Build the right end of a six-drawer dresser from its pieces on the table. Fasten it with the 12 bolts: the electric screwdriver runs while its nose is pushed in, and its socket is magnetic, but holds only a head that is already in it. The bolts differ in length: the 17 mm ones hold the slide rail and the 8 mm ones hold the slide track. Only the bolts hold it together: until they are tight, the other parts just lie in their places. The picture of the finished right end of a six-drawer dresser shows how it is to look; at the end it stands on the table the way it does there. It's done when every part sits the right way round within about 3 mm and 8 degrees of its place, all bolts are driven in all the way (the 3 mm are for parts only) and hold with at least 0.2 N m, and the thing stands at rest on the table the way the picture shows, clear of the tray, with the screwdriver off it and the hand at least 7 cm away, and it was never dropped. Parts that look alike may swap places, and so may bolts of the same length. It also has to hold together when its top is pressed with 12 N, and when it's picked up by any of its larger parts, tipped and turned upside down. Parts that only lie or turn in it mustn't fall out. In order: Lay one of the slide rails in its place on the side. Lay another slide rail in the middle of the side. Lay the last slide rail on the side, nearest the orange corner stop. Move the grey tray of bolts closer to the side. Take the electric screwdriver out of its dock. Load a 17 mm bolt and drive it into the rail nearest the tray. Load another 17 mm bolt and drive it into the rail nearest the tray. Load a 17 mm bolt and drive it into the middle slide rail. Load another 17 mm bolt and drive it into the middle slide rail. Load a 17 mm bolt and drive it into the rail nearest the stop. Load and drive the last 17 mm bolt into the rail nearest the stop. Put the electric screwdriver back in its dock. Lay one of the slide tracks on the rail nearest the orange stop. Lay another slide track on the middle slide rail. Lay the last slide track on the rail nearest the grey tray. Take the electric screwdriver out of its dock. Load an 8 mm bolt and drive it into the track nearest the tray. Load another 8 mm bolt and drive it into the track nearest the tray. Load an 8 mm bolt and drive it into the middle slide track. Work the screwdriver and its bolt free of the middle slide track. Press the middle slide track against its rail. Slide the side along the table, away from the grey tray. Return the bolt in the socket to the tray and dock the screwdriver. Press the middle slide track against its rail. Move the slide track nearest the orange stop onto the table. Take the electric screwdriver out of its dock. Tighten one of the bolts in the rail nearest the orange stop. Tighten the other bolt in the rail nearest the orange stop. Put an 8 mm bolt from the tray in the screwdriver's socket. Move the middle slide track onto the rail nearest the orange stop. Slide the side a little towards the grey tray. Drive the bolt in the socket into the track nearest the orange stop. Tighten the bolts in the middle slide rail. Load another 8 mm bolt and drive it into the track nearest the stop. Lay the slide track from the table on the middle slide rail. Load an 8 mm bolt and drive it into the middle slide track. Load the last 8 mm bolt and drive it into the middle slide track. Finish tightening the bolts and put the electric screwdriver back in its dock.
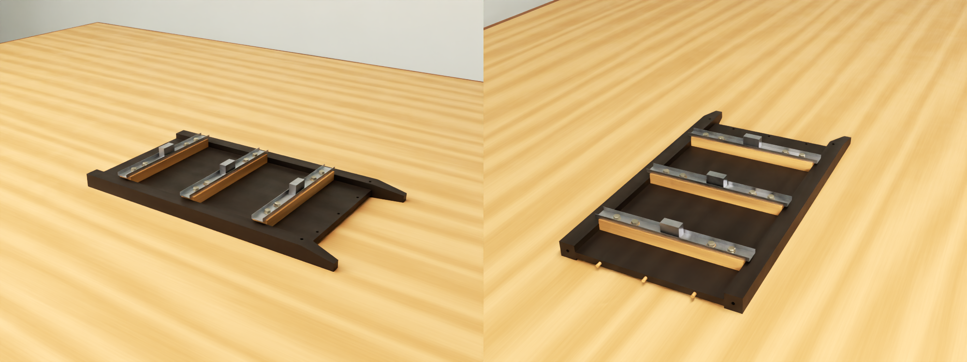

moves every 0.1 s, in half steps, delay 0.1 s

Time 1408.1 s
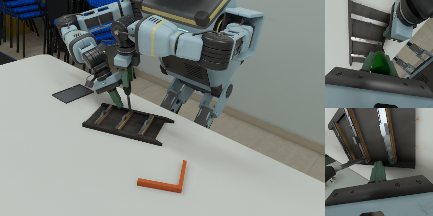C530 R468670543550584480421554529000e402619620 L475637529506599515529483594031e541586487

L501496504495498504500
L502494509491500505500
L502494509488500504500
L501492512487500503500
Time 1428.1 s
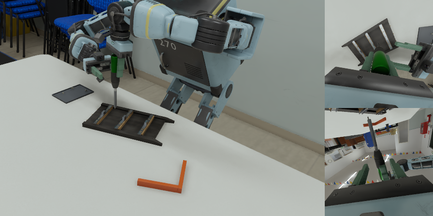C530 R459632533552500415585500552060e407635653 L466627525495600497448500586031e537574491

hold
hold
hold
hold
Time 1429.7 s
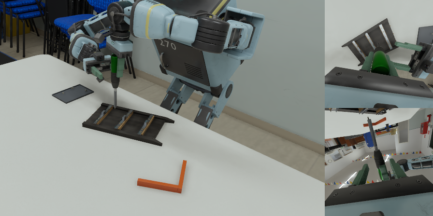C530 R459632533552500415585500552060e407635653 L466627525495600497448500586031e537574491

hold
hold
hold
hold
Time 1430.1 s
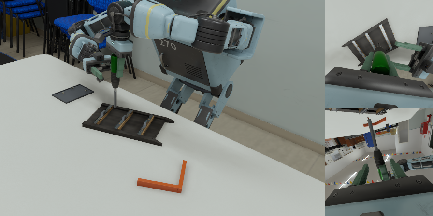C530 R459632533552500415585500552060e407635653 L466627525495600497448500586031e537574491

hold
hold
hold
hold
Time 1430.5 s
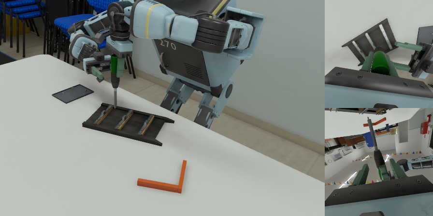C530 R459632533552500415585500552060e407635653 L466627525495600497448500586031e537574491

hold
hold
hold
hold
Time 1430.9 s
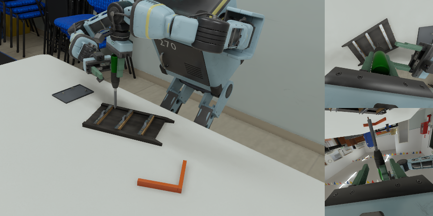C530 R459632533552500415585500552060e407635653 L466627525495600497448500586031e537574491

hold
hold
hold
hold
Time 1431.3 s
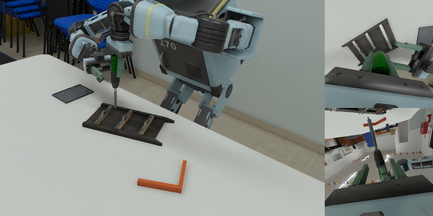C530 R459632533552500415585500552060e407635653 L466627525495600497448500586031e537574491

hold
R505500496
R511500489
R514500482
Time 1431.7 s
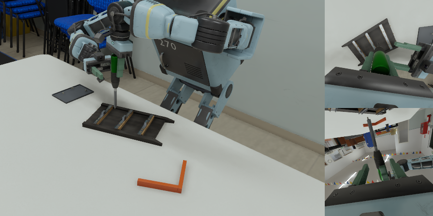C530 R460632532552500415585500552060e407634653 L466627525495600497448500586031e537574491

R514500479
R514500479
R515500480
R512500480
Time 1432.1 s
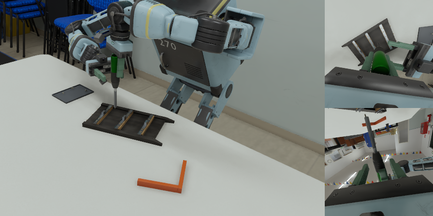C530 R463632528552500415585499552060e405633647 L466627525495600497448500586031e537574491

R511498479
R513498477
R513500477
R511502481500500500460
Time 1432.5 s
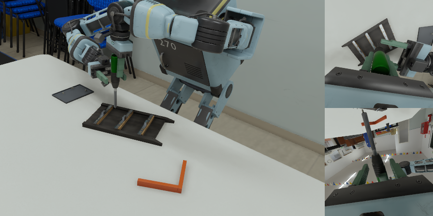C530 R465632523552500415585500552060e404629640 L466627525495600497448500586031e537574491

R505500491500500500460
R503498498500500500460
R500500500500500500460
hold
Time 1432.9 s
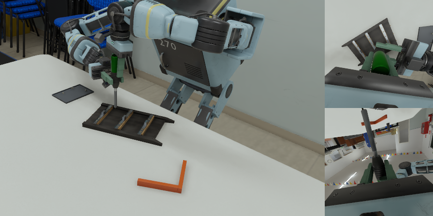C530 R466632521552500415585500552031e403628637 L466627525495600497448500586031e537574491

hold
hold
hold
hold
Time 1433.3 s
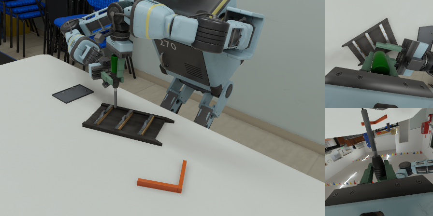C530 R466632521552500415585500552031e403628637 L466627525496600497448500586031e537574491

hold
L499498498500500500521
hold
hold
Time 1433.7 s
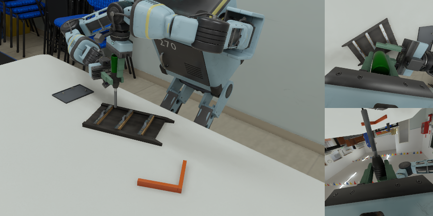C530 R466632521552500415585499552031e403628637 L466627525496600497448500586039e537574491

hold
hold
hold
hold
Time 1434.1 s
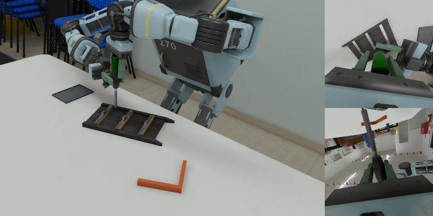C530 R466632521552500415585500552031e403628637 L466627525495600497448500586052e537574491

L500500500502500499500
L499500498502500496500
L498500497503500495500
L496502495505500493500
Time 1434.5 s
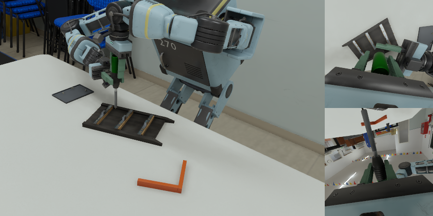C530 R466632521552500415585500552031e403628637 L465627524497600498448500586052e536574491

hold
L499500498500500497500
L500500500
hold
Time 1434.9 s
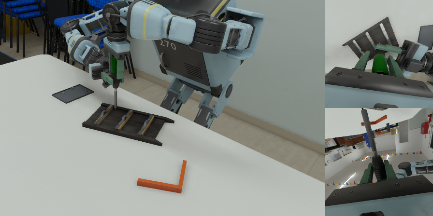C530 R466632521552500415585500552031e403628637 L465627524500600500448500586052e535575492

hold
hold
hold
hold
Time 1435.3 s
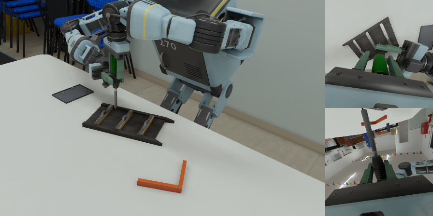C530 R466632521552500415585500552031e403628637 L465627524500600500448500586052e535575492

hold
hold
hold
hold
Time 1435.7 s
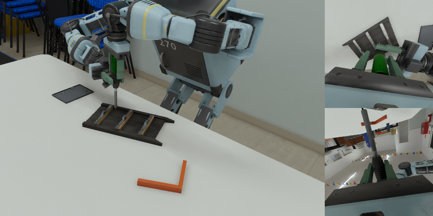C530 R466632521552500415585500552031e403628637 L465627524500600500448500586052e535575492

hold
hold
hold
hold
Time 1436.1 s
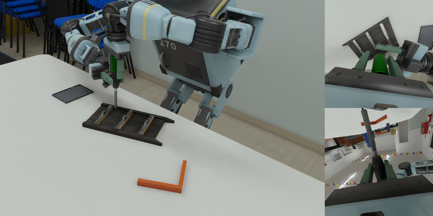C530 R466632521552500415585500552031e403628637 L465627524500600500448500586052e535575492

hold
hold
hold
hold
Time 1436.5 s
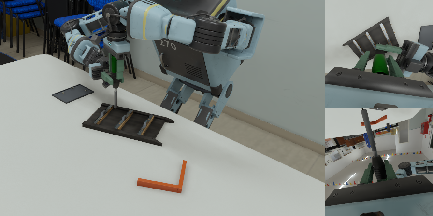C530 R466632521552500415585500552031e403628637 L465627524500600500448500586052e535575492

hold
hold
hold
hold
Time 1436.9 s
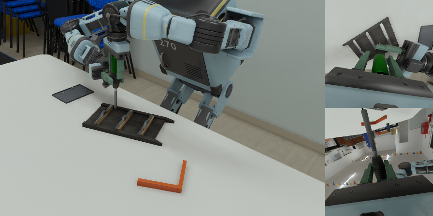C530 R466632521552500415585500552031e403628637 L465627524500600500448500586052e535575492

hold
hold
hold
hold
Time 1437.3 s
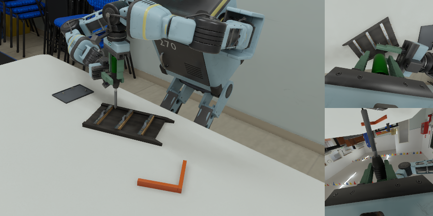C530 R466632521552500415585500552031e403628637 L465627524500600500448500586052e535575492

hold
hold
hold
hold
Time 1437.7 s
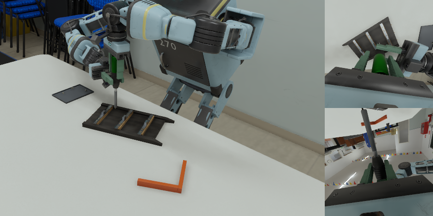C530 R466632521552500415585500552031e403628637 L465627524500600500448500586052e535575492

hold
hold
hold
hold
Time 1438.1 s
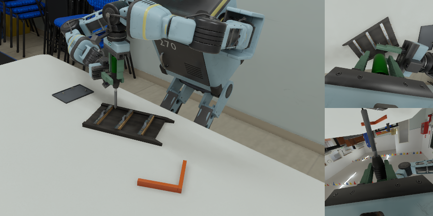C530 R466632521552500415585500552031e403628637 L465627524500600500448500586052e535575492

hold
hold
hold
hold
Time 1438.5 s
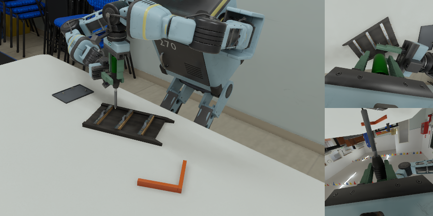C530 R466632521552500415585500552031e403628637 L465627524500600500448500586052e535575492

hold
hold
hold
hold
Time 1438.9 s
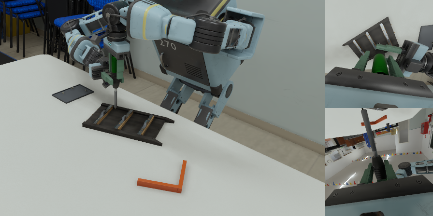C530 R466632521552500415585500552031e403628637 L465627524500600500448500586052e535575492

hold
hold
hold
hold
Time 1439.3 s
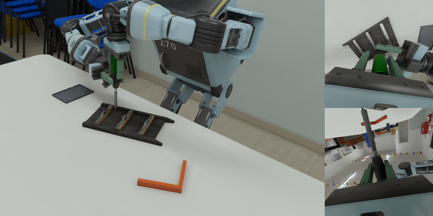C530 R466632521552500415585500552031e403628637 L465627524500600500448500586052e535575492

hold
hold
hold
hold
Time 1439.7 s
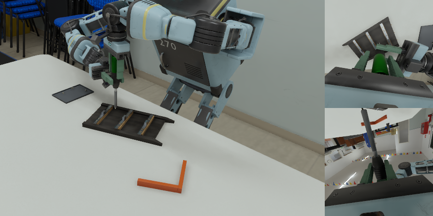C530 R466632521552500415585500552031e403628637 L465627524500600500448500586052e535575492

hold
hold
L498500501
L497500502502500499500
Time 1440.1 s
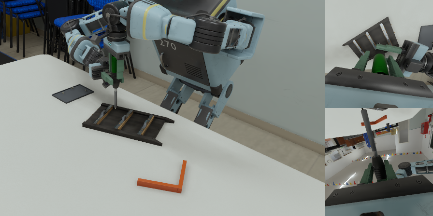C530 R466632521552500415585500552031e403628637 L465627524500600500448500586052e535575492

L497498502502500499460
L498498501502500499460
L500500500500500500460
L501500502500500500463
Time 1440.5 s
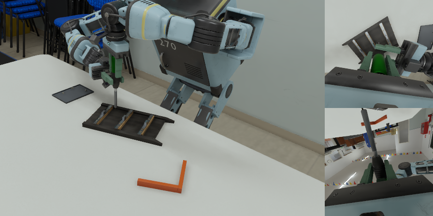C530 R466632521552500415585500552031e403628637 L464627524501600501448500586031e534575492

hold
hold
hold
hold
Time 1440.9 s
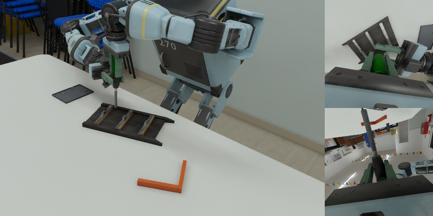C530 R466632521552500415585500552031e403628637 L465627524501600500448500585031e534575492

hold
hold
hold
hold
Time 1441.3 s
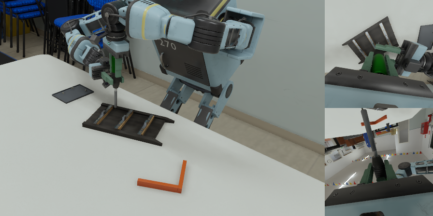C530 R466632521552500415585500552031e403628637 L465627524501600500448500585031e534575492

hold
hold
hold
hold
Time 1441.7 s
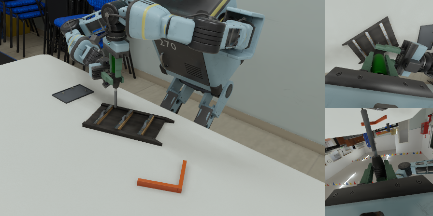C530 R466632521552500415585500552031e403628637 L464627524501600500448500585031e534575492

hold
hold
R500498500500500500525
hold
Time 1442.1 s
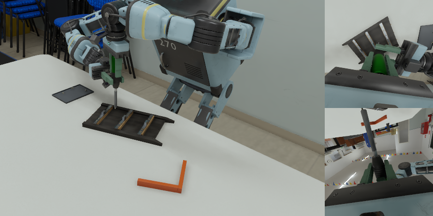C530 R466632521552500415585500552031e403628637 L464627524501600500448500585031e534575492

L500500500
hold
R498502504
R488502520
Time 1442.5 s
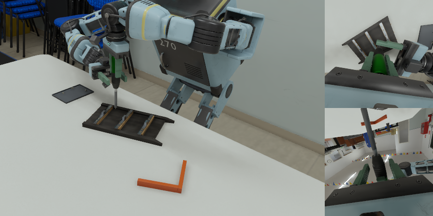C530 R466632521552500415585500552056e403628637 L465627524501600501448500586031e534575492

R476504537
R465516553e524542576
R462530558
R470536549
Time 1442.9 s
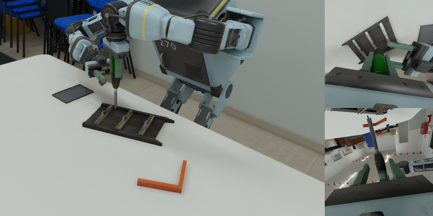C530 R461634530552500415585500552056e406633647 L465627524501600501448500586031e534575492

R483538534
R492528516
hold
R500502500
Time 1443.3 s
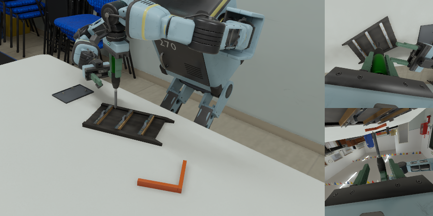C530 R457641536552500415585500552056e413642659 L465627524501600501448500586031e534575492

hold
hold
hold
hold
hold
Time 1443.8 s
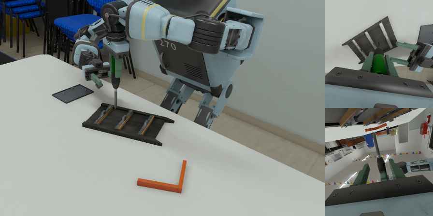C530 R457641536552500415585500552056e413642659 L465627524501600501448500586031e534575492

hold
R496502495501496502460 L495494497
R487506487501492502460 L482484486
R473512475503486500460 L471476477e485484514
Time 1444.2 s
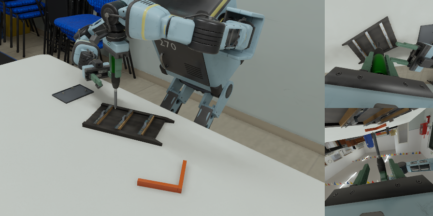C530 R457641536553500415585500553054e413642658 L464627524501600501448500586031e534575492

R458520462504478502473 L464468470498500501500
R447524455501472502500 L460462465
R444528455500470500500e503508416 L458458459
R453528456499472498500 L461462460
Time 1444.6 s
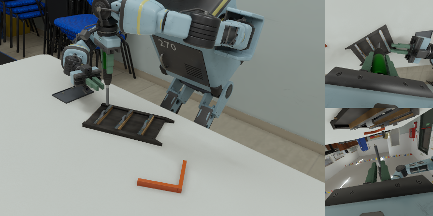C530 R448645529565502424576500565012e414646647 L457621518501600500448500586031e530572496

R471520454499478498500 L467466465
R495514455499484498500 L479476476498500501500
R516504459500490500500 L491488489
R528500465 L498496497
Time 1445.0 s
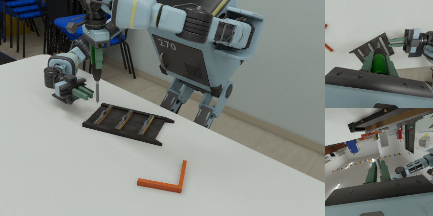C530 R442649519578499437563500578012e415647629 L450614511501600500448500586031e525570500

R529498472
R521498481
R511500491
hold
